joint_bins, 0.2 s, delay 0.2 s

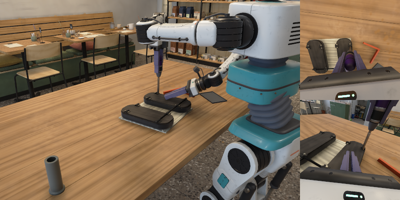R joints 65 13 -116 98 -19 -47 -78, 470 137 59, 64 64 -43, 71 -71 0, 7. L joints 85 23 -82 72 83 -94 -102, 557 136 183, 1 0 -100, 50 -87 0, 32. Torso joints 381. Base. Camera -483 880 565, 76 -51 -40, -55 -83 0

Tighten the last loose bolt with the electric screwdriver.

128 128 128 128 128 128 128 17 128 128 128 128 128 128 128 0 128 128 128 128
